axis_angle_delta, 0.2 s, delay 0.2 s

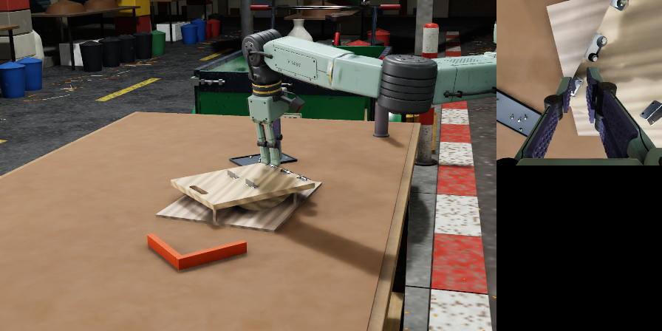R 745 64 74, -5 -15 -99, 29 94 -15, 19. Base. Camera 386 1511 483, 27 -92 -28, -96 -27 -2

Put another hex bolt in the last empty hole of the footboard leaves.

position: -0.1 -0.1 0.9; rotation: -0.78 -0.51 -0.37 0.1; gripper: 5.8
base: 0.0 0.0 0.0
